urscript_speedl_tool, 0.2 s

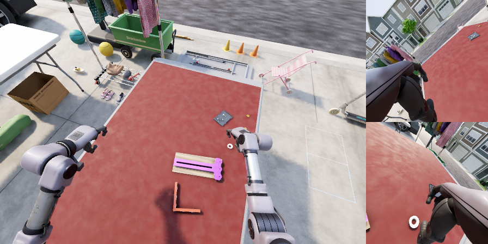R 287 796 368, 0 100 1, -34 -1 94, 26, tips 16 18 108, 23 75 110, 5 44 74, -11 40 66, -27 37 60. L -361 600 280, 0 97 26, -34 24 -91, 26, tips 15 -18 108, 23 -75 110, 5 -43 74, -11 -40 66, -27 -37 60. Base. Head 0 58. Camera 1627, 0 85 53, 100 0 0

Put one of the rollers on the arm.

speedl(in_tool([-0.001, -0.008, 0.066, 0.00, 0.00, 0.00]), a=5) # right
rq_move(185) # right
set_thumb([0.000, 0.000, 0.000]) # right
set_index([0.000, 0.000, 0.000]) # right
set_middle([0.000, 0.000, 0.000]) # right
set_ring([0.000, 0.000, 0.000]) # right
set_little([0.000, 0.000, 0.000]) # right
speedl(in_tool([0.000, 0.000, 0.000, 0.00, 0.00, 0.00]), a=5) # left
rq_move(184) # left
set_thumb([0.000, 0.000, 0.000]) # left
set_index([0.000, 0.000, 0.000]) # left
set_middle([0.000, 0.000, 0.000]) # left
set_ring([0.000, 0.000, 0.000]) # left
set_little([0.000, 0.000, 0.000]) # left
set_base([0.000, 0.000, 0.00])
set_head([0.00, 0.00])
